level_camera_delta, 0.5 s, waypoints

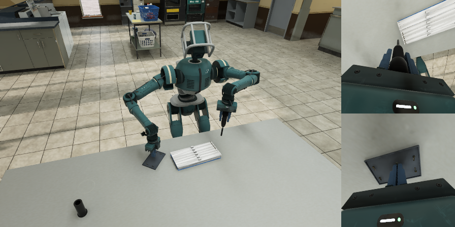R -111 970 927, 0 100 0, 46 0 89, 2. L 329 734 996, 0 100 0, -97 0 24, 35. Base. Camera 999, 0 57 82, 100 0 0

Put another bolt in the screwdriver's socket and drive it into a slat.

R555479508499434476498 L500499500500500500465 B500500500
